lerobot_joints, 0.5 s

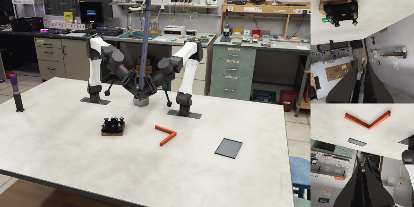R joints 47 20 73 44 55 -56, 349 114 218, -4 81 -59, -89 -30 -35, 11. L joints 11 -28 130 23 45 -49, 345 146 197, 43 -81 -40, 89 29 36, 18. Camera 1578 656 777, -86 -30 -41, -33 94 -1
{"right_j1.pos": 47.4, "right_j2.pos": 19.6, "right_j3.pos": 72.7, "right_j4.pos": 43.9, "right_j5.pos": 55.0, "right_j6.pos": -56.4, "right_grip.pos": 14, "left_j1.pos": 10.9, "left_j2.pos": -28.0, "left_j3.pos": 130.0, "left_j4.pos": 23.1, "left_j5.pos": 44.7, "left_j6.pos": -49.5, "left_grip.pos": 24}

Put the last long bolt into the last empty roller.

{"right_j1.pos": 47.2, "right_j2.pos": 19.2, "right_j3.pos": 72.7, "right_j4.pos": 46.7, "right_j5.pos": 55.8, "right_j6.pos": -59.1, "right_grip.pos": 9, "left_j1.pos": 6.2, "left_j2.pos": -30.3, "left_j3.pos": 127.8, "left_j4.pos": 30.9, "left_j5.pos": 41.2, "left_j6.pos": -53.6, "left_grip.pos": 24}
